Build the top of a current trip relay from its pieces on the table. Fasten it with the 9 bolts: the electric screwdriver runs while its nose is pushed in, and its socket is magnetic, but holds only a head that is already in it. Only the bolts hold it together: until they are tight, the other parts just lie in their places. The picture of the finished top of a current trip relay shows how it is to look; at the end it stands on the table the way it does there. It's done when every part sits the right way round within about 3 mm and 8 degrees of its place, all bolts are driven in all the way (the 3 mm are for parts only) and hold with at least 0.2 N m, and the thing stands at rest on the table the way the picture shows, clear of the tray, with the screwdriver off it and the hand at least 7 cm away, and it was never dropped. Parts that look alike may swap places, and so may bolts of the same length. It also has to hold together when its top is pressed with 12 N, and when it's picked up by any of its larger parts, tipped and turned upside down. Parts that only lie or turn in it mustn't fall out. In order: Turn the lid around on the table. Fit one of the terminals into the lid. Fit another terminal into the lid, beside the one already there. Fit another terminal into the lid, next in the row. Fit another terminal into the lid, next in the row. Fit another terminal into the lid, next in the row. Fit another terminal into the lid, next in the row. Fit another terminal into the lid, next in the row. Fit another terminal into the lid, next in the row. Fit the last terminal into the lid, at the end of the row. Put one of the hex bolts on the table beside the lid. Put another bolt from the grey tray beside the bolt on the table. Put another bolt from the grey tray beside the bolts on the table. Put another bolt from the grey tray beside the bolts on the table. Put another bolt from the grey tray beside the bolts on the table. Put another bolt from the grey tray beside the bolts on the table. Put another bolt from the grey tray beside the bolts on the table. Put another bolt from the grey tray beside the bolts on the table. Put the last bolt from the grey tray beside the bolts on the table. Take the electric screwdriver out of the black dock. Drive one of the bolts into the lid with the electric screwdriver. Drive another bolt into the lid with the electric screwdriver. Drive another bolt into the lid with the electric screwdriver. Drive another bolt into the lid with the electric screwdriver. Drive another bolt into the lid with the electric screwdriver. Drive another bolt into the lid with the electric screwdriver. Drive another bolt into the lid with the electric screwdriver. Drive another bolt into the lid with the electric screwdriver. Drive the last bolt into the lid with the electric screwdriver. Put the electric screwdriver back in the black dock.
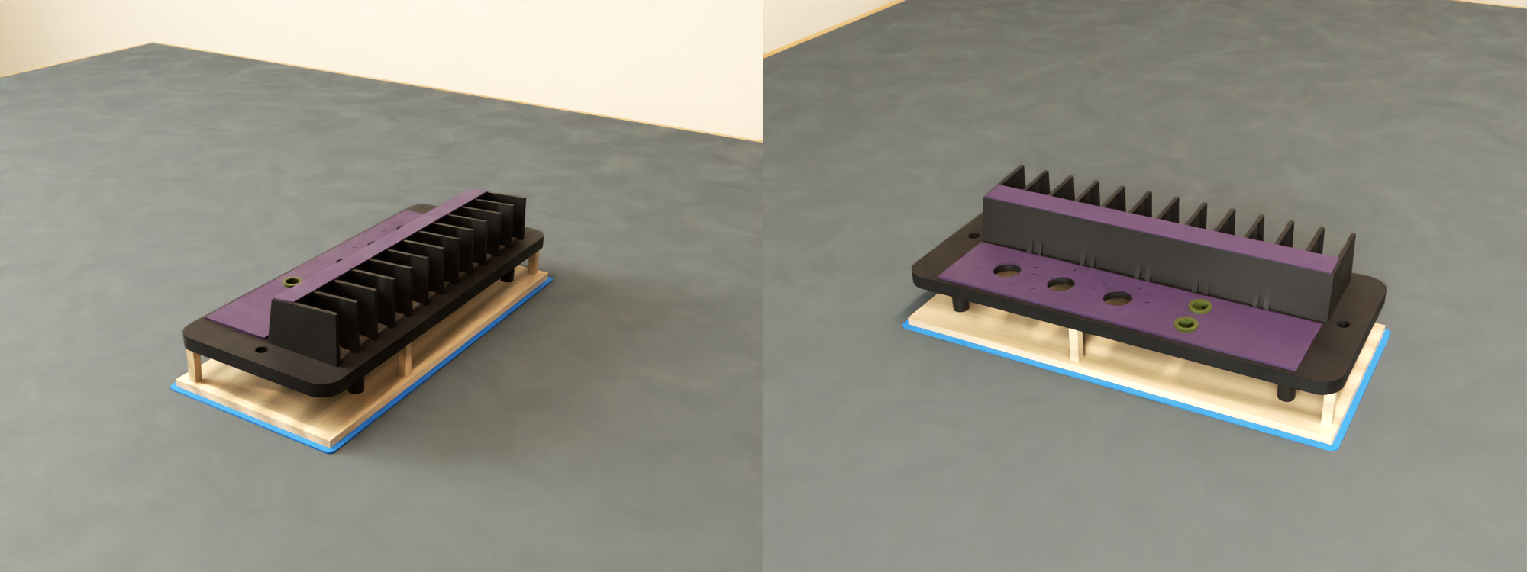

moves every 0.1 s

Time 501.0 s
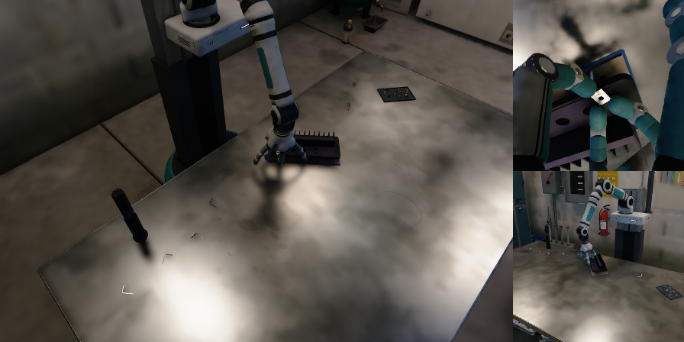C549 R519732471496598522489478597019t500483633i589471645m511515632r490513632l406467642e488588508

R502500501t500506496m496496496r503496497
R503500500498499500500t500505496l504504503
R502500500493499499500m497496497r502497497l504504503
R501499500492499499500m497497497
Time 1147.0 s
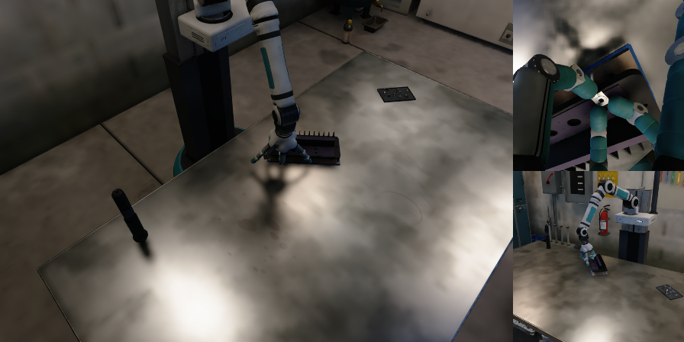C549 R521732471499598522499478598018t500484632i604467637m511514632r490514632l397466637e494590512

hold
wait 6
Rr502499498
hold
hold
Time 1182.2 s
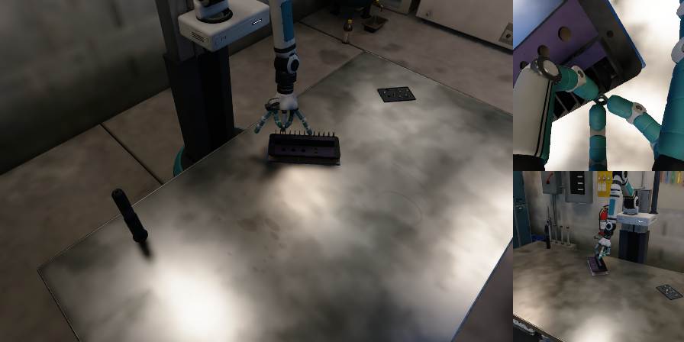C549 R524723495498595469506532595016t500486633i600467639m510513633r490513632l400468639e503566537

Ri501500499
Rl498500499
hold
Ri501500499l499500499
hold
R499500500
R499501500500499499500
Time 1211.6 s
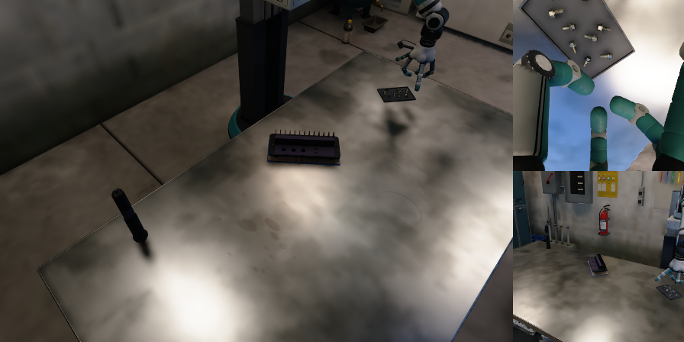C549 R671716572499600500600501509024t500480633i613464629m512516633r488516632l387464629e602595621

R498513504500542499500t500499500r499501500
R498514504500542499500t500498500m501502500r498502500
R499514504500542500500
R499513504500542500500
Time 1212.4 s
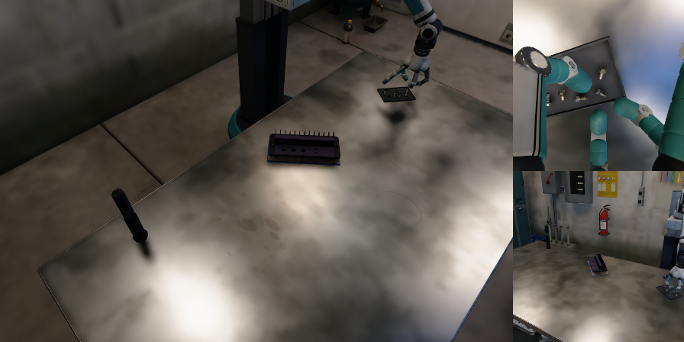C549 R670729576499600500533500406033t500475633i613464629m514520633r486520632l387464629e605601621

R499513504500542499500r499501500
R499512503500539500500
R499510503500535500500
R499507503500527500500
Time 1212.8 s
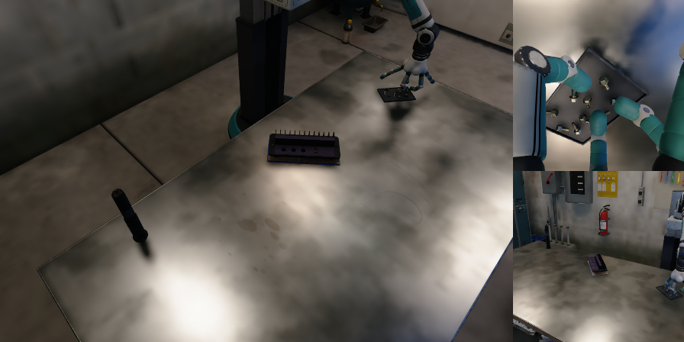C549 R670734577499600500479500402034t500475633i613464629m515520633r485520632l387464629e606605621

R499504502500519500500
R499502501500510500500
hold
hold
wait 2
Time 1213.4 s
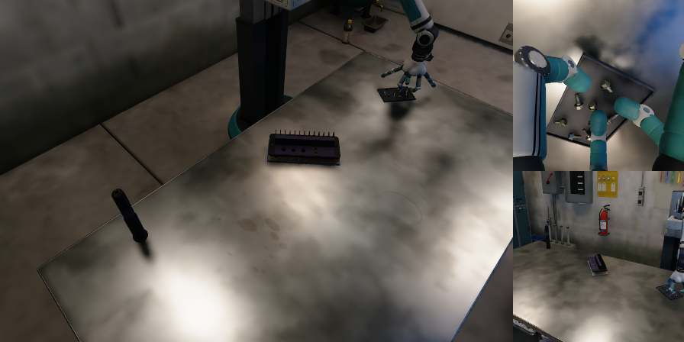C549 R670735578499600500467500406034t500475633i613464629m515520633r485520632l387464629e606606621

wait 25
R500499500t500503500m498497500r502498500
R500501499499501499500t500501499m499499499r500499499
R501504498499502499500t500503498i498500502m498497498r502498499l503501503
R501507498500503500500t500504498i494502505m498497498r502497498l506502505
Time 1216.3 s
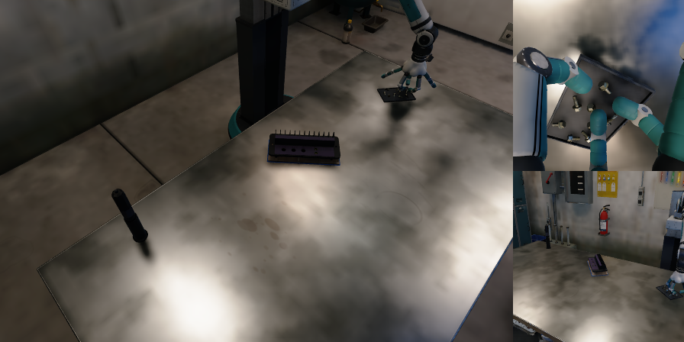C549 R671736578500600500466500406031t500476632i613464629m513519633r486519632l387464629e606607621

R502509498500504500500i493502506
R502509498i494502505l506502505
R501508500i494502505l506502505
R500506500t500501500i494502505m499499500r501499500l506502505
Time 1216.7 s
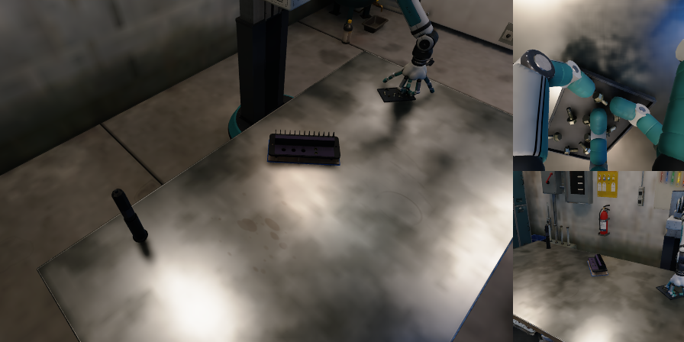C549 R672740577500600500462500407024t500480631i606466636m512516631r488517631l394466635e607611620

R499503500t500501500i494502505r501499500l506502504
Rt500501500m499499500r501499500l506502504
R498501500500501500500t500501500i497501502m499499500r501499500l506502504
Ri498501501l506502504
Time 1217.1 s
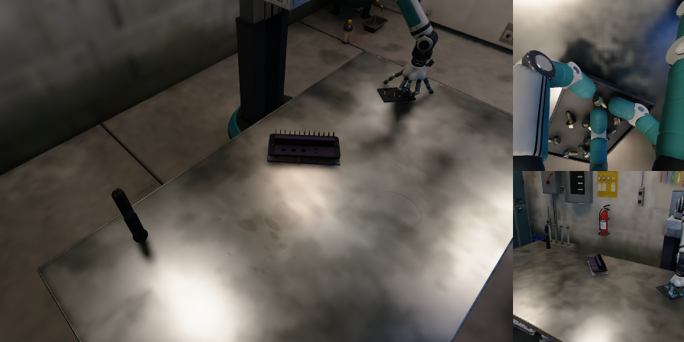C549 R672741577500600500462500407022t500481630i603466637m511515631r489516631l397467637e607612620

Rt500501500m499499500r501499500l507502504
Rt500501500i496502503m499499500
Rt500501500i494502504r501499500
Rt500501500m499499500
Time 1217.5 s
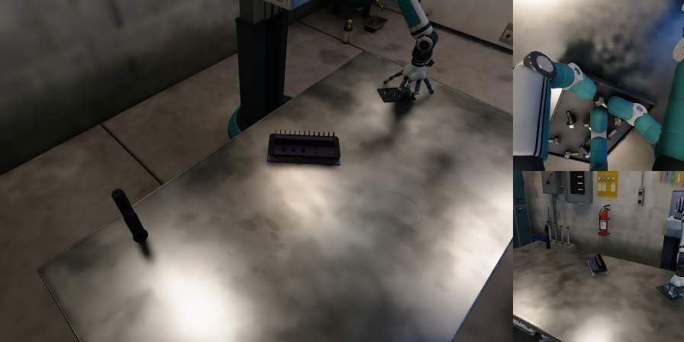C549 R672741577500600500462500408019t500483630i604466637m510514631r490515631l398467637e607612620

Rt500501500r501499500
Rt500501500i494502504m499499500
Rt500501500i494502504r500499500
Rt500501500m499499499r500499500
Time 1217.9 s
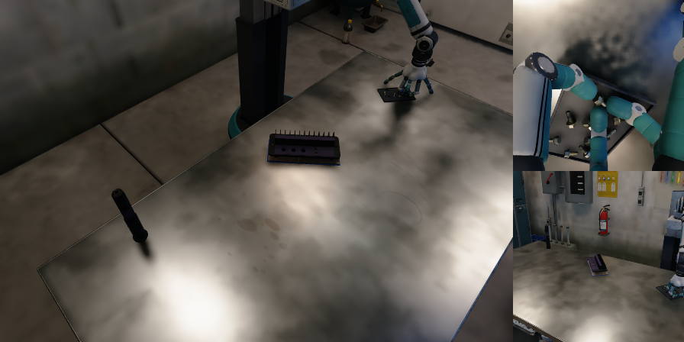C549 R672741577500600500462500408017t500484630i603466637m509513631r490514631l398467637e607612620

Rt500501500
Rt500501500m500499500r501499500
Rm500499500
Rt500501500r501499500
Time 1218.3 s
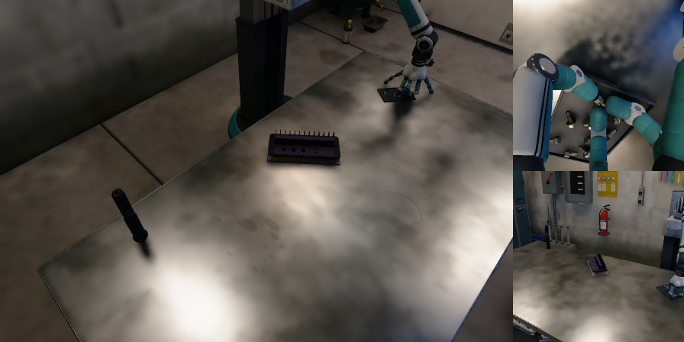C549 R672741577500600500462500408015t500485630i603466637m509512631r491513631l398467637e607612620

Ri494503504m499499500
Rt500501500
Rm499499500r501499500
Ri494502504
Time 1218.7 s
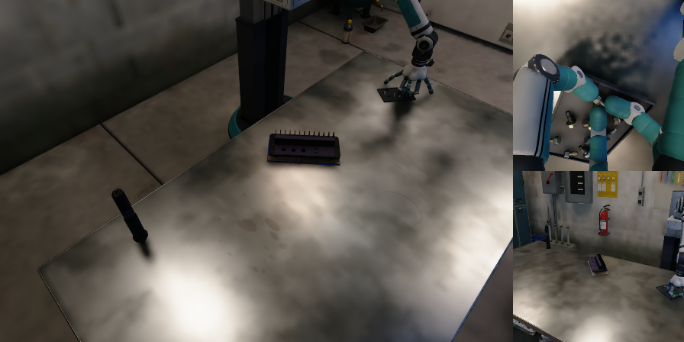C549 R672741577500600500462500408013t500486630i602467638m508511631r491512631l398467637e607612620

Rt500501500
Ri494502504m499499500
hold
Rr501499500l505501503
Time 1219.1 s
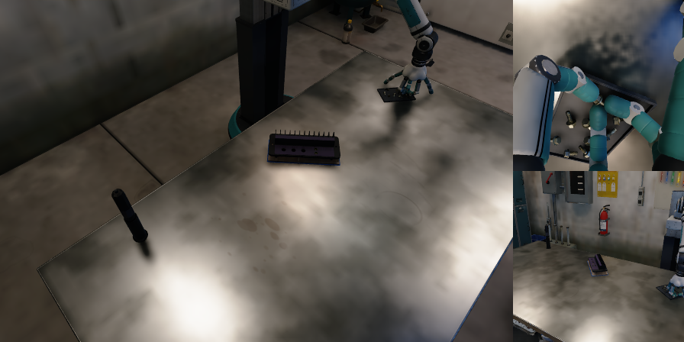C549 R672741577500600500462500408012t500487630i602466638m508511631r491512631l398467637e607612620

Rt500501500r501499499
hold
hold
hold
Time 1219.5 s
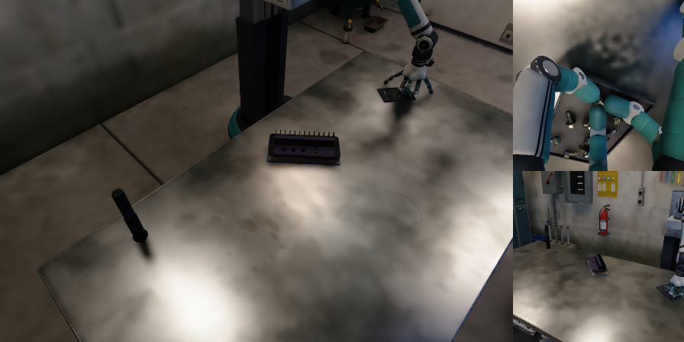C549 R672741577500600500462500408011t500487630i602466638m508510631r491511631l398467637e607612620

Rm499499499
hold
hold
R497501501
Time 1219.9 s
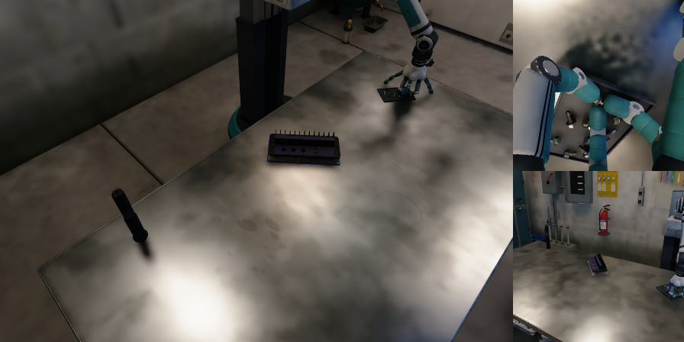C549 R672741577500600500462500408011t500487630i602466638m508510631r491511631l398467637e607612620

hold
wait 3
R497500500
hold
R498499500i495502503
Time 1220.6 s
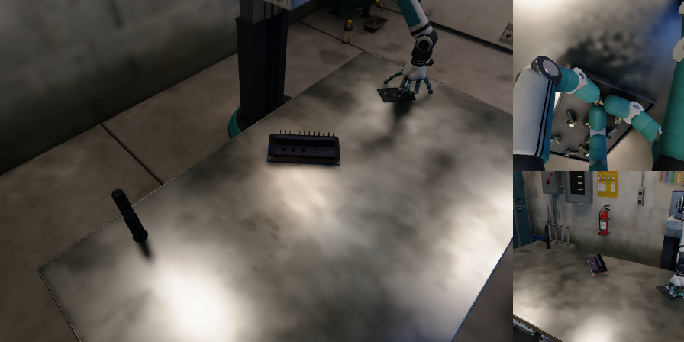C549 R672741577500600500462500408011t500487630i601467638m508510631r491511631l399467638e607612620

R498497501
R498495501
R499492500i495502503l503501502
R500489500l503501502
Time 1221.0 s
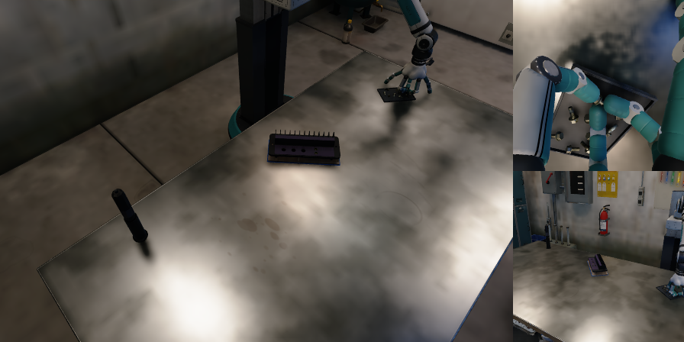C549 R672740577500600500462500408011t500487630i598468640m508510631r491511631l402468640e607610621

R500489500l503501502
hold
hold
hold
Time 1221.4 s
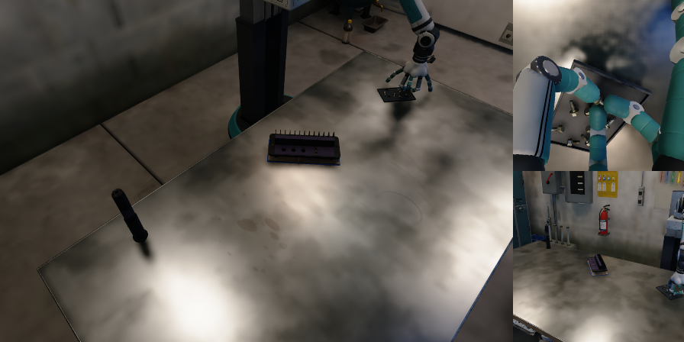C549 R672737577500600500462500408011t500487630i595469642m508510631r491511631l405469642e607608621

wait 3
R497497499
R493494497500499500500
R486490492500498500500
R476485487501498500500
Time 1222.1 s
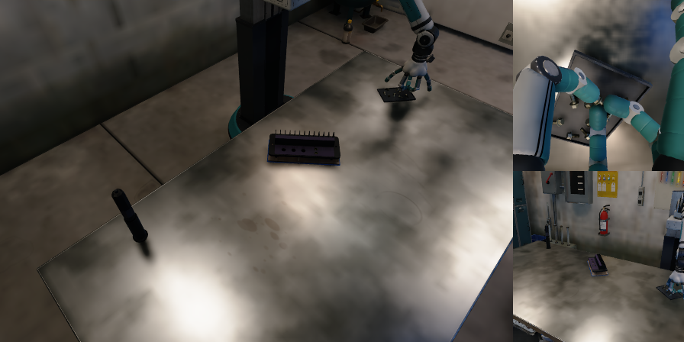C549 R670735575500600500463499407011t500487630i595469642m508510631r491511631l405469642e605606620

R467481482501497500500
R463478478500497500500
R461479475500497500500
R460482473501496500500
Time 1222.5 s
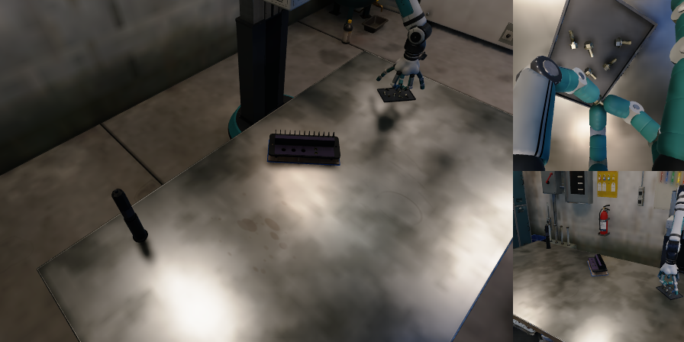C549 R657727568500600500466500406011t500487630i595469642m508510631r491511631l405469642e598595615

R458487471501496500500
R455493471500496500500
R454497471500496500500
R455499473501496500500
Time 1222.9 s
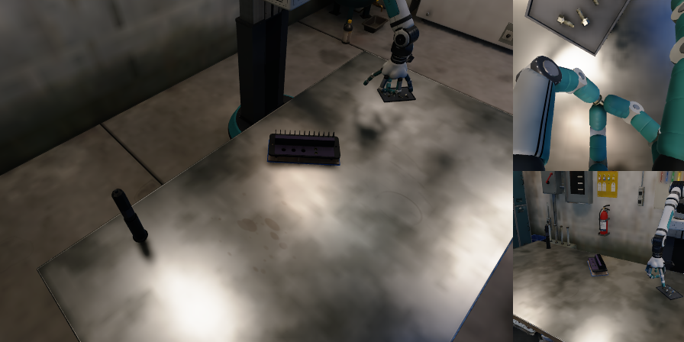C549 R640723555501600501472501404011t500487630i595469642m508510631r491511631l405469642e588590608

R456498473501497500500
R455498473500497501500
R455498473500496501500
R456498473500496500500
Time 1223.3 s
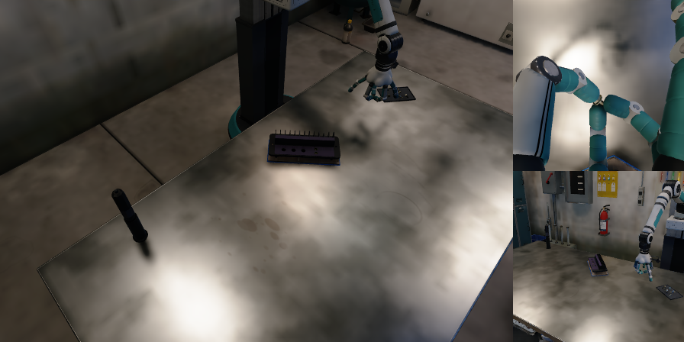C549 R619723541500600502478502402011t500487630i595469642m508510631r491511631l405469642e578589602

R457498473500496500500
R456498473500497500500
R455498474500497500500
R455499474500496500500
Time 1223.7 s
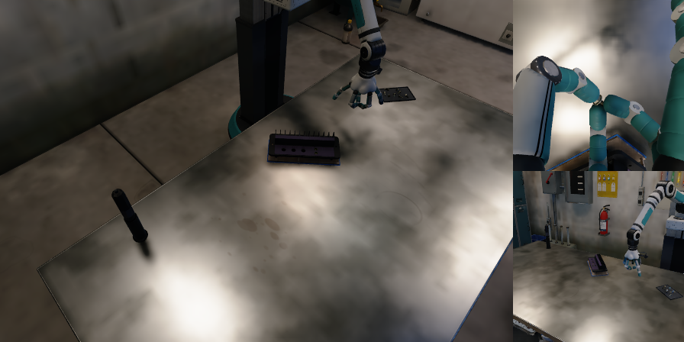C549 R600722529501600503483503401011t500487630i595469642m508510631r491511631l405469642e568590596

R455499474500496500500
R455499474500496500500
R457499474500497501500
R460500476500497501500
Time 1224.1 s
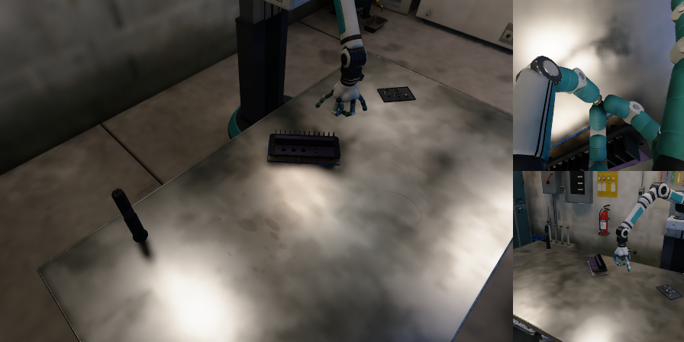C549 R584722519501600503489503401011t500487630i595469642m508510631r491511631l405469642e559594590

R465501480500497500500
R475500486500498500500
R485499492
hold
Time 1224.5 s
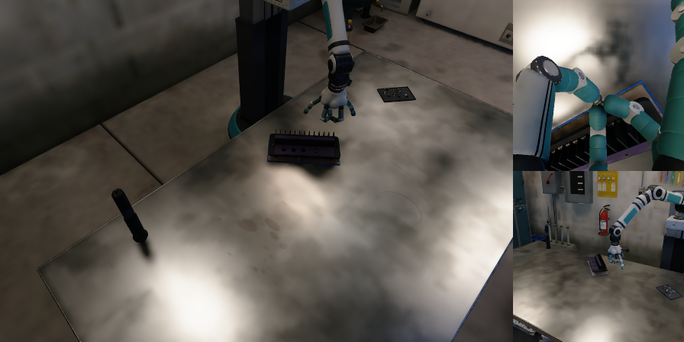C549 R571723510501600504492504400010t500487630i595469642m508510631r491511631l405469642e553598587

R499499500
hold
hold
hold
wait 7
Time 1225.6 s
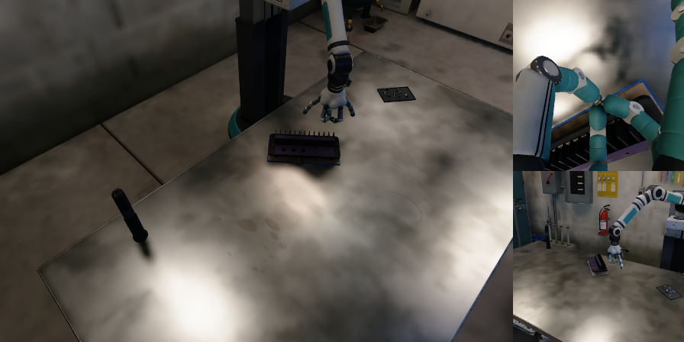C549 R571723510500600504492504400010t500487630i595469642m508510631r491511631l405469642e553598587

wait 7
R500503503
R500509504
R501518506500499500500
R502524506
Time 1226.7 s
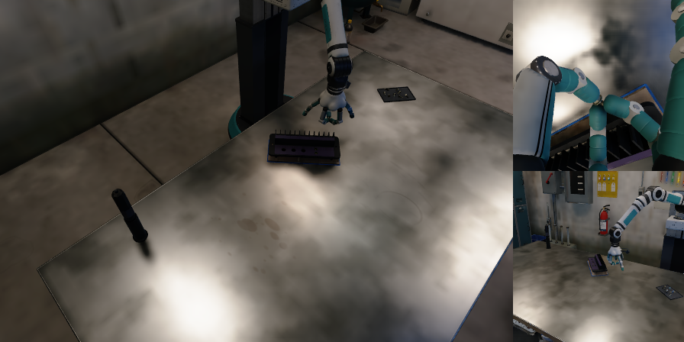C549 R571727511500600504492504400010t500487630i595469642m508510631r491511631l405469642e553600586

R502527504
R502525501
R501519500
R500511499
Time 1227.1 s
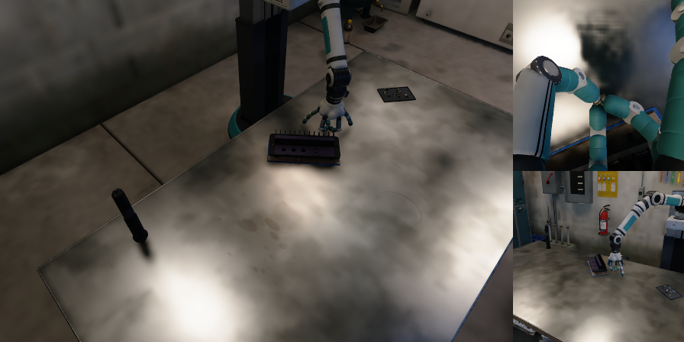C549 R572738512500600504493504400010t500487630i595469642m508510631r491511631l405469642e554608585

R500505500
R500500500
hold
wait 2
R499500501m499500500r501499500
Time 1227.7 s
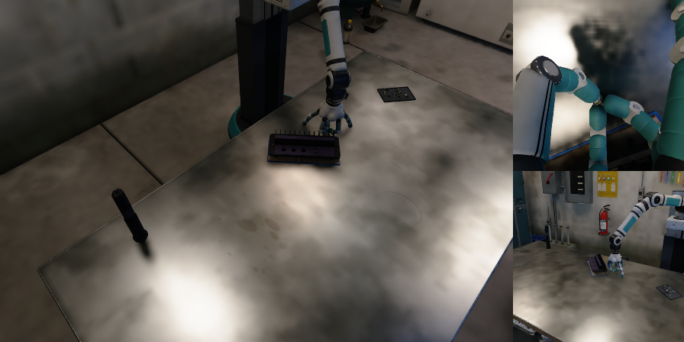C549 R572739511500600504493504400010t500487630i595469642m508510631r491511631l405469642e554609584

Rt500500501
R499501500t500499501i502499499r501500500l498499499
R499503500i503499498m499500500l497499498
R499504501i504499498r501500500l496499498
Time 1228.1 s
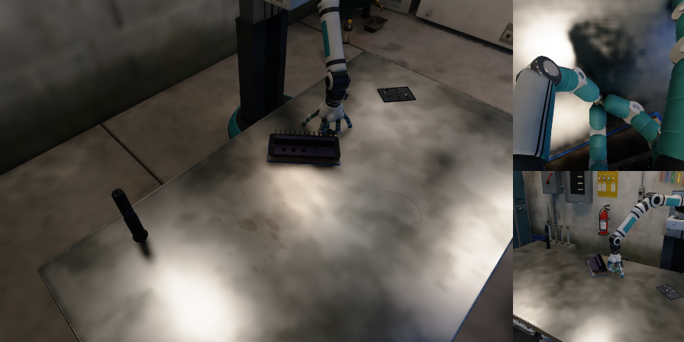C549 R571740511500600504493504400011t500487631i596469641m508510631r491511631l404469641e554610584

R500503501i504499498l496499498
Ri504499498m499500500l496499498
R500499501i503499498l496499498
Ri502499498m499500500
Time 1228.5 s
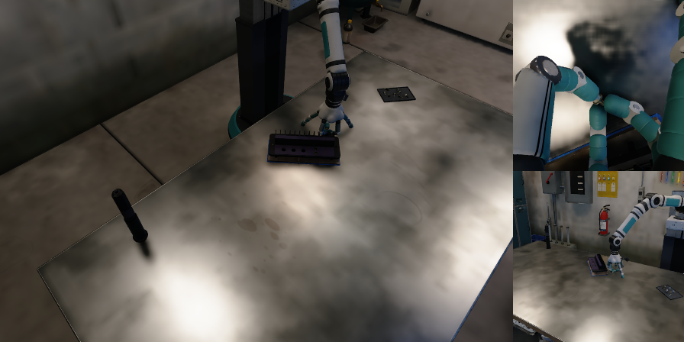C549 R571740511500600504493504400011t500487631i600467639m508510631r491511632l400467639e554611584

hold
Ri502499499l499500499
Rl499500499
hold
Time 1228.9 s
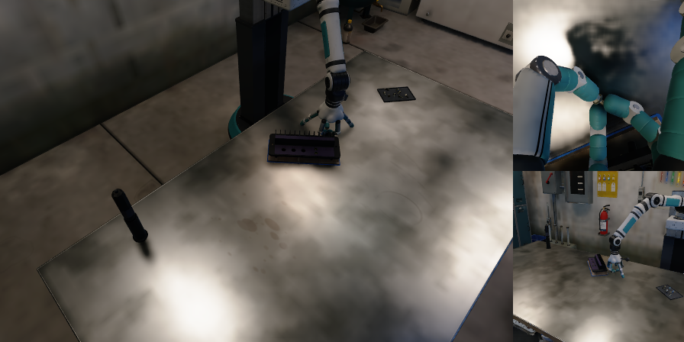C549 R571741511500600504493504400011t500487631i603466637m508510632r491511632l397467638e554611584

Ri502500499
Ri504499497
R500500501
R500501501
R500501501
R500501501
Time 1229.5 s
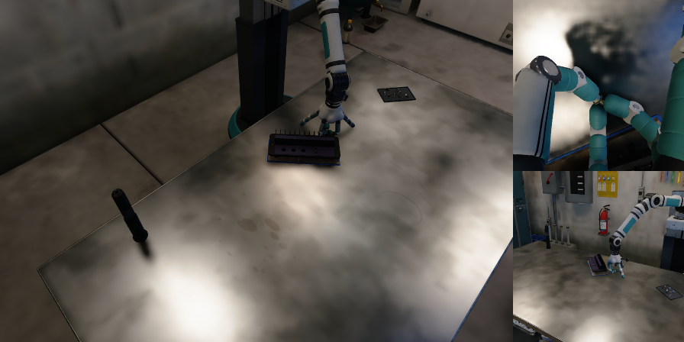C549 R571741511500600504493504400011t500487631i607465635m508510632r491511632l397467637e554611584

Rt500498501i502499498m500502500r500501500l497499498
Rt500496501i504499496m502504501r499503501l494498496
Rt500495501m503505501r498504501l491497493
hold
